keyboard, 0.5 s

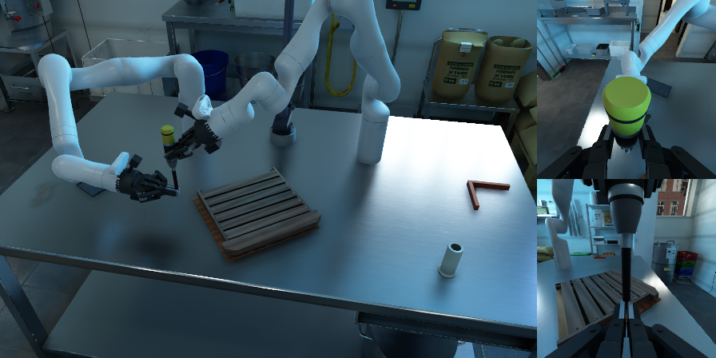R -284 788 965, 98 12 -19, -19 0 -98, 1. L -252 647 961, -81 58 8, 11 1 99, 31. Camera 914, 0 61 79, 100 0 0

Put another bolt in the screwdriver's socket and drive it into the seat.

R> z15 L> x31
